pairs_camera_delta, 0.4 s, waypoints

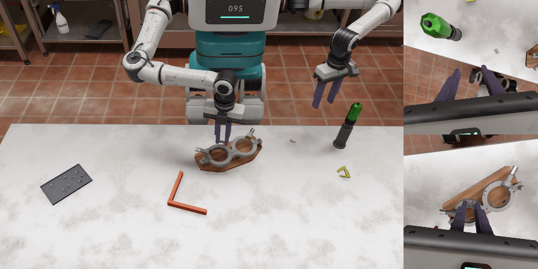R 73 20 1207, 0 68 73, 97 19 -18, 20. L 442 -119 1235, 0 67 74, -91 31 -29, 57. Base. Camera 984, 0 -67 -74

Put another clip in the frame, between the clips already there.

R: position x=+0 y=+1 z=+1 rotation rx=-0.1 ry=+0.2 rz=+0.0 grip=-3 | L: position x=+0 y=+0 z=+0 rotation rx=+0.2 ry=+0.2 rz=+0.5 | base forward=+0 left=+0 turn_left=+0.0
